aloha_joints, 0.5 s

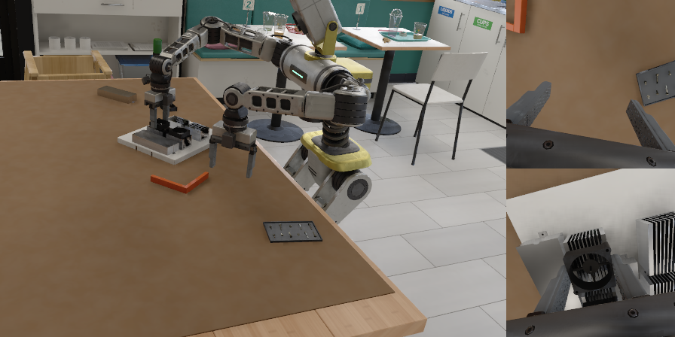R joints 101 46 -116 89 -80 73 -87, 490 -265 76, -1 1 -100, -81 -59 0, 52. L joints 113 57 -114 109 -80 82 -86, 420 259 152, 0 0 -100, -71 70 0, 100. Torso joints 340. Base. Camera 938 1499 818, -38 -81 -44, -92 38 11
[1.972, 0.993, -1.985, 1.903, -1.390, 1.433, -1.504, 0.91, 1.769, 0.811, -2.024, 1.547, -1.405, 1.269, -1.519, 0.48, 0.340, 0.000, 0.000, 0.000]

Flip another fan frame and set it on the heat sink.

[1.972, 0.992, -1.984, 1.903, -1.390, 1.433, -1.504, 0.91, 1.763, 0.811, -2.026, 1.550, -1.416, 1.255, -1.512, 0.60, 0.340, 0.000, 0.000, 0.000]
